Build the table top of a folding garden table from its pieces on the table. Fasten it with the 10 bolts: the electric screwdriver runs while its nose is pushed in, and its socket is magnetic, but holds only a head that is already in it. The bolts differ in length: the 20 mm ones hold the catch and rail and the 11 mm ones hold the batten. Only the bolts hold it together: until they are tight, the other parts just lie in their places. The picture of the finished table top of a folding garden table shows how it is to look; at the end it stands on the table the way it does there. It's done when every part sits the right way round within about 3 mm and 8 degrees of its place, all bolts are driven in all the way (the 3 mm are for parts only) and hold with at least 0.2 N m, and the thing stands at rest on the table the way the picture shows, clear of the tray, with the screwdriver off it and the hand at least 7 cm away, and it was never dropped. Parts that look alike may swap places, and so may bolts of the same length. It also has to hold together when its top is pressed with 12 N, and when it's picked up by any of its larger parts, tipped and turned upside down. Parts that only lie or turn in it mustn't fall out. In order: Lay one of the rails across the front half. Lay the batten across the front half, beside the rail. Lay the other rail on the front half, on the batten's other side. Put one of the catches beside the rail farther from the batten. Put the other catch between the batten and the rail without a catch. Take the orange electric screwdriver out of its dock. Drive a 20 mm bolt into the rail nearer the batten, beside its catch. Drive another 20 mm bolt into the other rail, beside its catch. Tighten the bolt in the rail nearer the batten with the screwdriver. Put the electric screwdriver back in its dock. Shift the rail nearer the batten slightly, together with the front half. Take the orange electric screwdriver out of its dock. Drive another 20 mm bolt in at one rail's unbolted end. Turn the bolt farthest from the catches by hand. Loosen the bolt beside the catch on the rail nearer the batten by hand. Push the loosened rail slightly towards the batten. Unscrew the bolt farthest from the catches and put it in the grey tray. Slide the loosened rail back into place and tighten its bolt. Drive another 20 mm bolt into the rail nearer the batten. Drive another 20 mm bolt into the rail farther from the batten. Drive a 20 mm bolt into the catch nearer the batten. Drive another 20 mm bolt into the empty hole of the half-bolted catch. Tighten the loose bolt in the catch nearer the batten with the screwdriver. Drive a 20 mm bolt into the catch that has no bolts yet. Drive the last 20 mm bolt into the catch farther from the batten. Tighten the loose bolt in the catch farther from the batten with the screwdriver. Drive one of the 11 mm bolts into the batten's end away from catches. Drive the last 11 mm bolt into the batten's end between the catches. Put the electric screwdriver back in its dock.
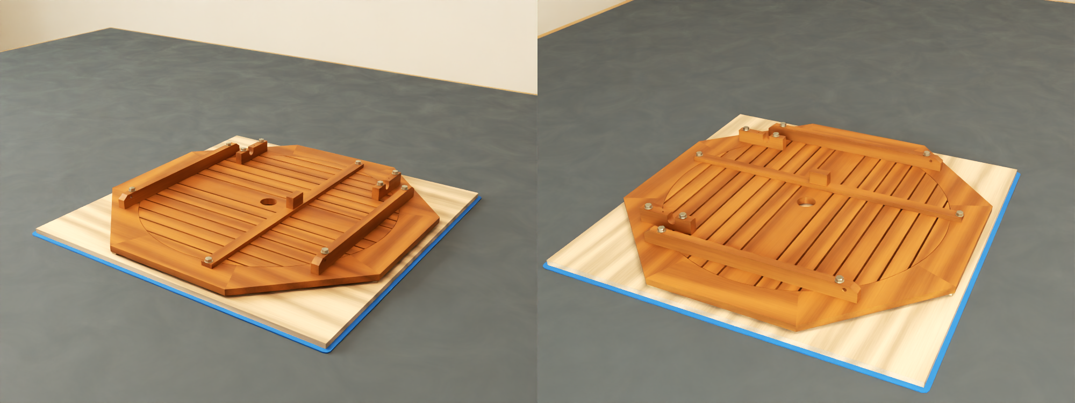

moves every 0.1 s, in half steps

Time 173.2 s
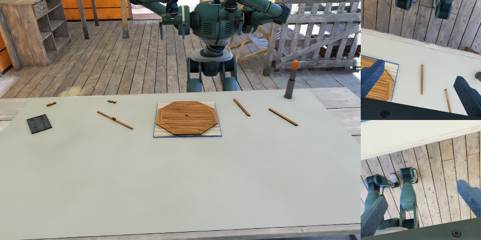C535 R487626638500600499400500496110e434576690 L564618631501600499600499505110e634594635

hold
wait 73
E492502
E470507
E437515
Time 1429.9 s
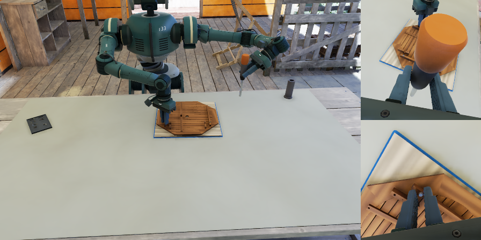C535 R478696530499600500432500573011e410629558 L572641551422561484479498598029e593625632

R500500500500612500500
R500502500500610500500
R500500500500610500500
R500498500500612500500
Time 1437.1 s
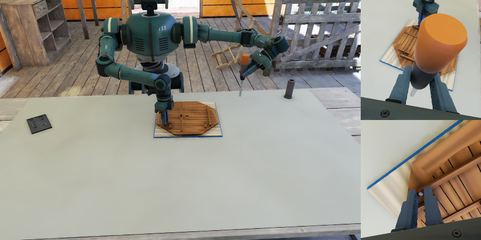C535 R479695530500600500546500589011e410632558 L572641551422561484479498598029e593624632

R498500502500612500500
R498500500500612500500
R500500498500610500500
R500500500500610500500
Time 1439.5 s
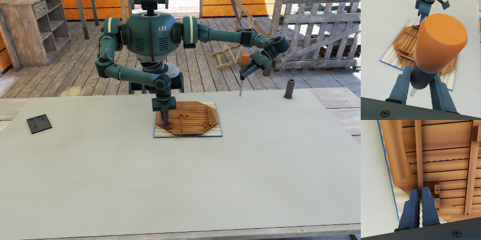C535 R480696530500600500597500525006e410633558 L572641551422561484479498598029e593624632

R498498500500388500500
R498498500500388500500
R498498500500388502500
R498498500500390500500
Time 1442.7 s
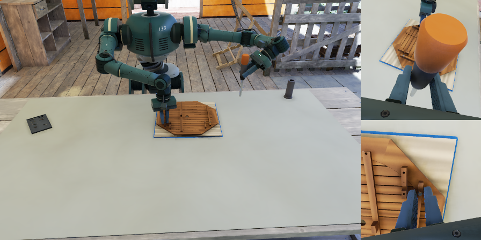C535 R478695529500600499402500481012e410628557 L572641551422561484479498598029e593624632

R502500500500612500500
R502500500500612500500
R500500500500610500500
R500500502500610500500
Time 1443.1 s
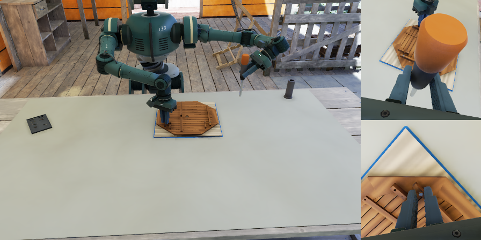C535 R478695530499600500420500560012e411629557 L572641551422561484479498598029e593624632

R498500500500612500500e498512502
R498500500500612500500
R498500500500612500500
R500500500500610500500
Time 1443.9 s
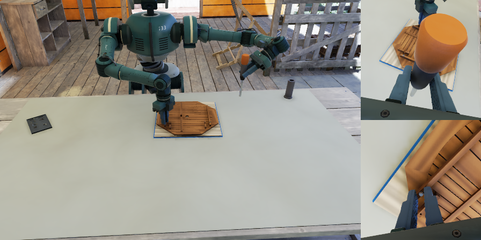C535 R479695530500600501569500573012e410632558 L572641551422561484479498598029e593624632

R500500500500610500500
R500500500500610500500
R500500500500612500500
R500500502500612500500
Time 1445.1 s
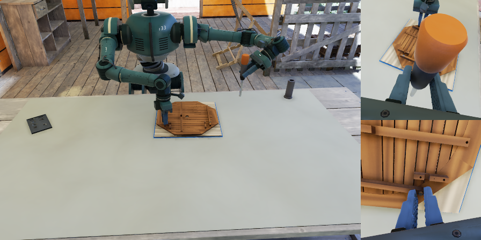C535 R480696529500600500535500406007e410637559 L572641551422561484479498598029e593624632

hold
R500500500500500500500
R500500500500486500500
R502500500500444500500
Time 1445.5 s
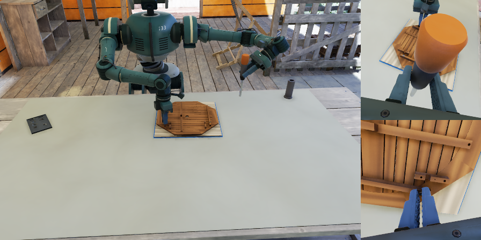C535 R480696529500600500544500410006e410637559 L572641551422561484479498598029e593624632

R502500500500406500500
R502500502500392500500
R500500502500390500500
R500500502502388500500
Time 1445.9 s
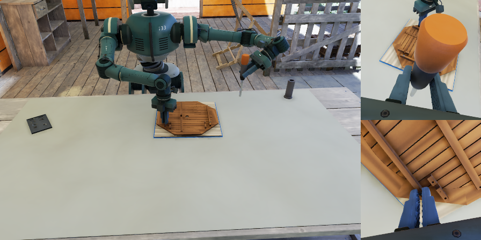C535 R480696529500600500595500470006e410634559 L572641551422561484479498598029e593624632

R500500502502388500500
R500500502500390500500
R500500502500390500500
R498498502502388500500
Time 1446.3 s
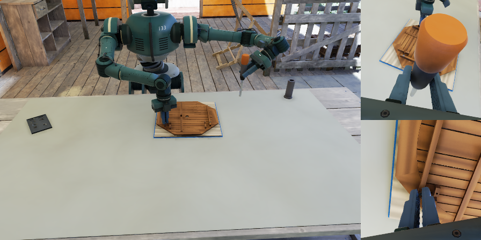C535 R480696530500600500586501550006e410632558 L572641551422561484479498598029e593624632

R498498502502388500500
R498498502500390500500
R498498502500390500500
R498498502502388502500
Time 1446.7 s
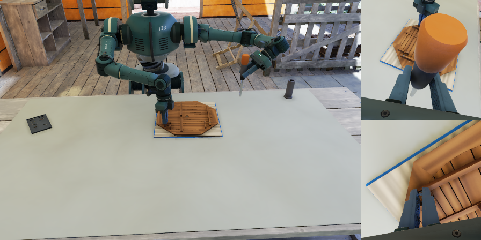C535 R479695530500600500520500598006e410631558 L572641551422561484479498598029e593624632

R498498500500388502500
R498498500500390500500
R498498500500390500500
R498498500500388502500
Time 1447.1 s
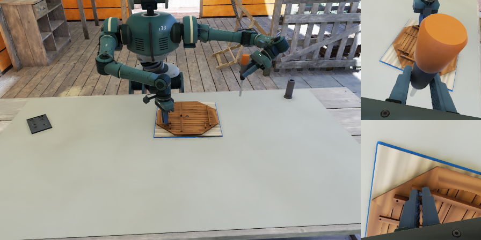C535 R479695530500600500441500581006e410630558 L572641551422561484479498598029e593624632

R498498500500388502500
R498498500500390500500
R498500500500390500500
R498500500500388500500
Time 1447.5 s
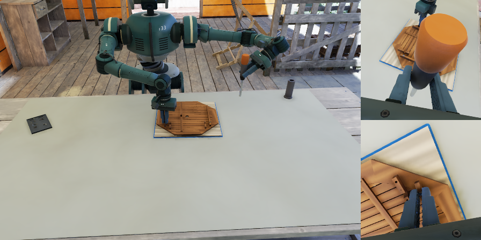C535 R479695529500600500401500510006e410628557 L572641551422561484479498598029e593624632

R498500498500388500500
R498500498500388500500
R498500498498404500500
R498500498498444502500
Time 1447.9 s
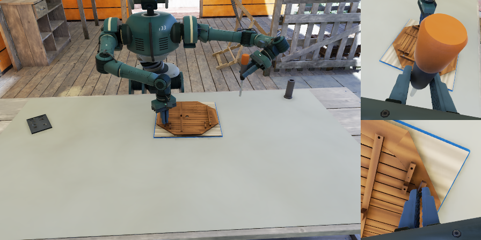C535 R479695529501600500420500440006e410628557 L572641551422561484479498598029e593624632

hold
hold
hold
hold
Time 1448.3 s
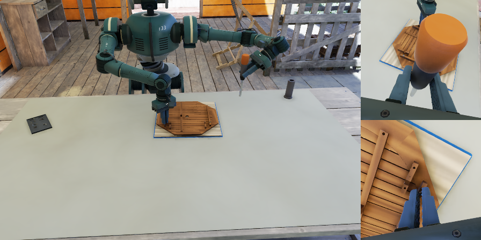C535 R479695529500600500422500437006e411627557 L572641551422561484479498598029e593624632

hold
hold
hold
R500500498498502500514
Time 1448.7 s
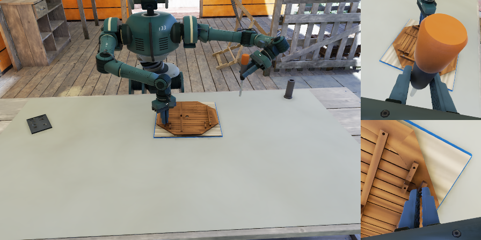C535 R479695529500600500422500437007e411627557 L572641551422561484479498598029e593624632

R500500498498502500506
R500500502500500500500
hold
hold
hold
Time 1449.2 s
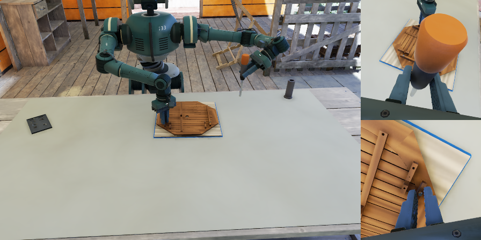C535 R479695529500600499422500438012e410627557 L572641551422561484479498598029e593624632

R500500500500526500500
R500500500500570500500
R500498500500600500500
R500498500500610500500
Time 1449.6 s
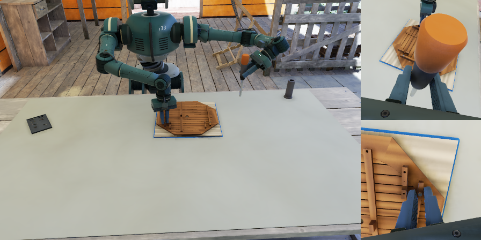C535 R478695529500600499403499477012e411628557 L572641551422561484479498598029e593624632

R500500500500612500500
R500500500500610500500
R500500500500610500500e498512500
R500500500500612500500
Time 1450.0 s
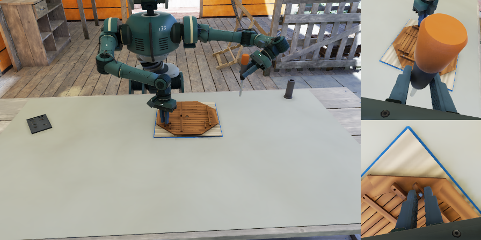C535 R478695530499600500418500557012e411629557 L572641551422561484479498598029e593625632

R500500502500612500500
R500498500498612500500
R500502500500610500500
R500502500500610500500
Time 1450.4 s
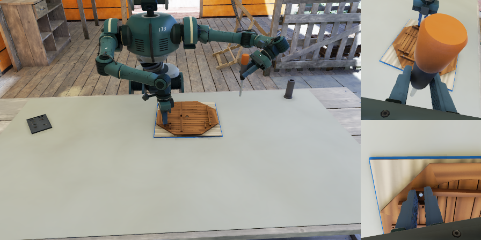C535 R479695530499600500488500599012e410630558 L572641551422561484479498598029e593625632

R500500500500612500500
R500500500500612500500
R500500500500610500500
R500500500500610500500
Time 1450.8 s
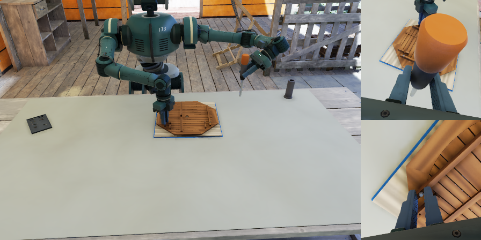C535 R479695530500600501565500576012e410632558 L572641551422561484479498598029e593625632

R500500500500612500500
R500500502500612500500
R500500502500610500500
R500500500500610502500
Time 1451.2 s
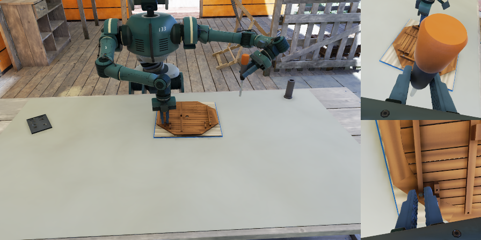C535 R480695530500600501600500502012e410633558 L572641551422561484479498598029e593625632

R498500498500612502500
R500498498500612500500e500514504
R500498500500612500500
R500500500500612500500
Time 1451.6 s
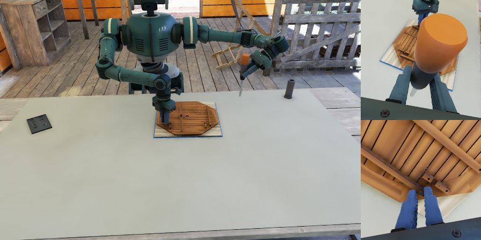C535 R480695529500600501568500427012e410635559 L572641551422561484479498598029e593625632

R500500500500586500500
R498500502500540500500
R500500502500510500488
R500500500
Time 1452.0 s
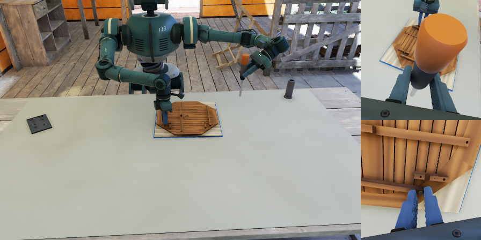C535 R480695529501600500535500406010e410636559 L572641551422561484479498598029e593625632

hold
hold
R500500500500474500500
R500500500500430500500
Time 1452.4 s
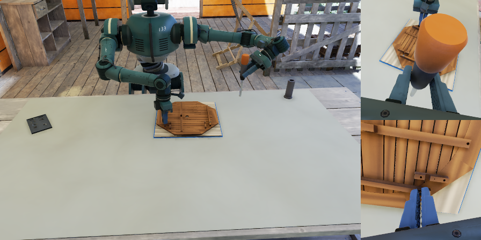C535 R480695529501600500542500409004e410636559 L572641551422561484479498598029e593625632

R500500500500400500500
R500500500500390500500
R500500502500390500500
R500500502500390500500
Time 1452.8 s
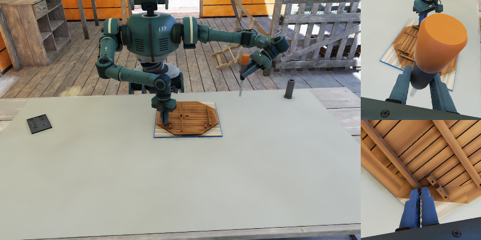C535 R480695529500600501594500465004e410634558 L572641551422561484479498598029e593625632

R498500502500388500500
R498500502500388500500
R498500502500388500500
R498500502500388500500
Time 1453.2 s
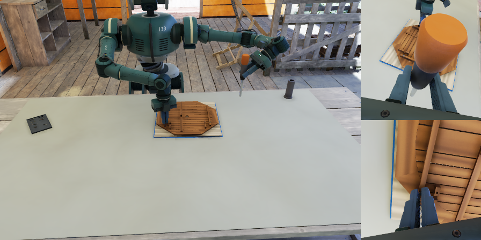C535 R480695530500600500588500547004e410632558 L572641551422561484479498598029e593625632

R498500502502390500500
R498500502502390502500
R498500502500388502500
R496500502500388500500
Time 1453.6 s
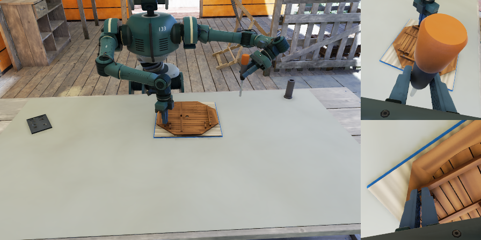C535 R479695530500600500524501597004e410631558 L572641551422561484479498598029e593625632

R496500500502390500500
R496500500500390502500
R496500500500388502500
R496500500500388502500
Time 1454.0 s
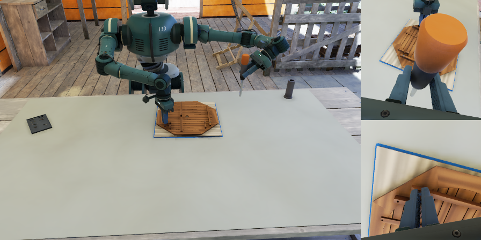C535 R479695530500600500444500583004e410630557 L572641551422561484479498598029e593625632

R496500500500390502500
R498500500500390502500
R498500500500388502500
R498500500500388500500
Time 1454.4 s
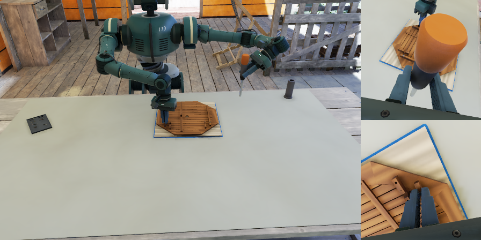C535 R478695529500600500401500514004e410629557 L572641551422561484479498598029e593625632

R498500500500390500500
R498500500500390500500
R500500500500414500500
R500500500500458500500
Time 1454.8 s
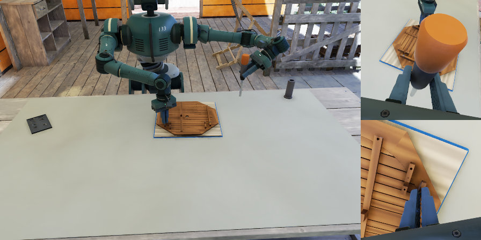C535 R479695529500600500419500442004e410628557 L572641551422561484479498598029e593625632

hold
hold
hold
hold
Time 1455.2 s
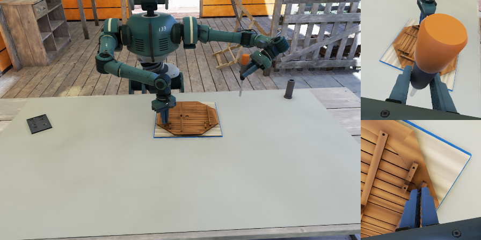C535 R479695529500600500422500438004e410628557 L572641551422561484479498598029e593625632

hold
hold
hold
hold
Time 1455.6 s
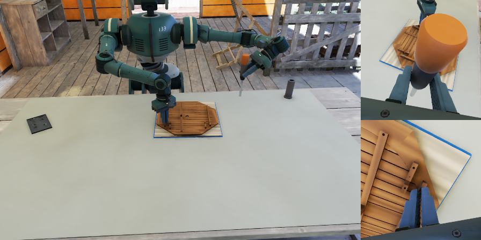C535 R479695529500600500422500438004e410628557 L572641551422561484479498598029e593625632

hold
hold
hold
hold
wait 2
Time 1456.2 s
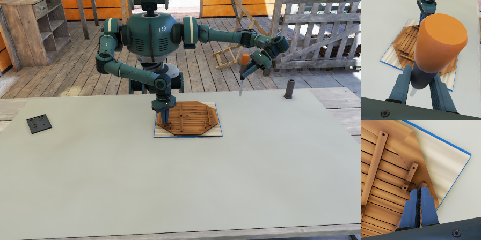C535 R479695529500600500422500438004e410628557 L572641551422561484479498598029e593625632

hold
hold
hold
hold
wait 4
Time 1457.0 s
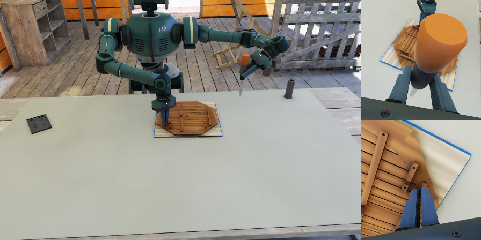C535 R479695529500600500422500438004e410628557 L572641551422561484479498598029e593625632

hold
hold
hold
hold
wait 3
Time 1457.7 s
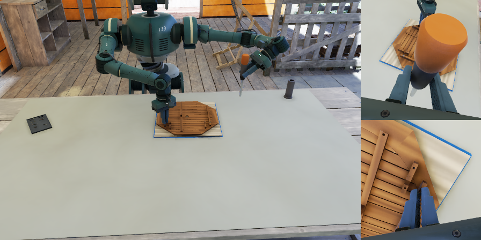C535 R479695529500600500422500438004e410628557 L572641551422561484479498598029e593625632

R500500500500500500514
R500500500500500500508
hold
hold
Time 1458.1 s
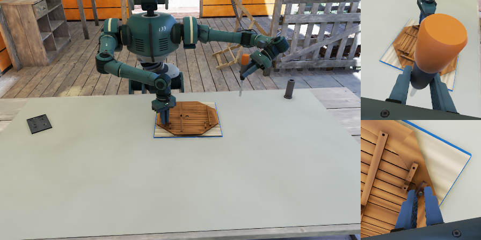C535 R479695529500600500422500438012e410628557 L572641551422561484479498598029e593625632

R500498500
R500494500
R500488502500502500500
R500484508500506500500
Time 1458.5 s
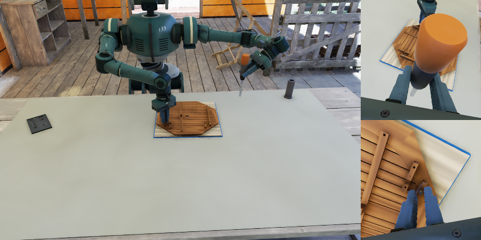C535 R479694529500600500421500438012e410627557 L572641551422561484479498598029e593625632

R499484516500514500511
R501488524500524500500
R500492534500534500500
R502498542500542500500
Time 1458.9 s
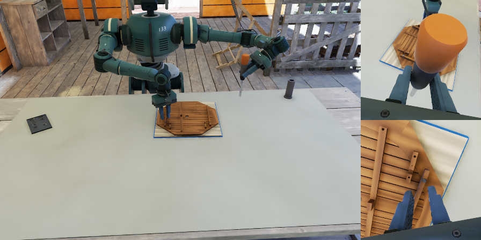C535 R479691534500600499412500453023e408626557 L572641551422561484479498598029e593625632

R502502546500546500500
R502504548502548500500
R502502544502546500500
R502502538500542500500
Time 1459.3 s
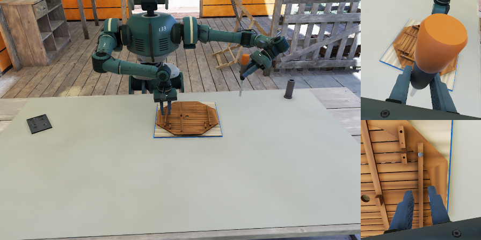C535 R479692544500600500401500486023e406626557 L572641551422561484479498598029e593625632

R502500532500532500500
R501500522500522500500
R501500512500512500500
hold
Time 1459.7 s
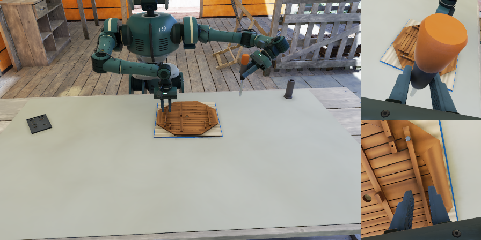C535 R479692550500600499400500504023e406627557 L572641551422561484479498598029e593625632

hold
hold
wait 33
R500504502
R498510502
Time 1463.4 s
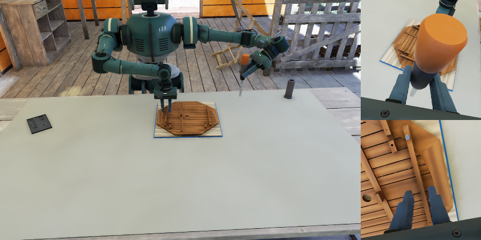C535 R480692550500600499400500504023e406627557 L572641551422561484479498598029e593625632

R498516502
R498518500
R498520500502500498500
R500518502
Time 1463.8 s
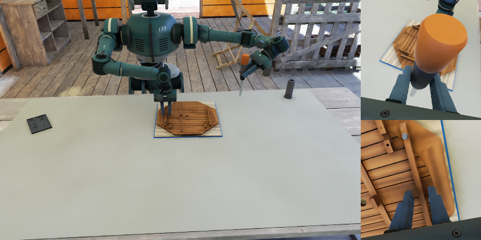C535 R479697550501600500400501504023e406629557 L572641551422561484479498598029e593625632

R500514500500500500500
R500510500
R500508500
hold
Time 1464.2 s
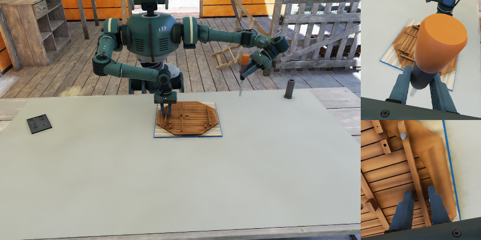C535 R479699550501600500400501504023e406630557 L572641551422561484479498598029e593625632

R500500500500500500476
hold
hold
hold
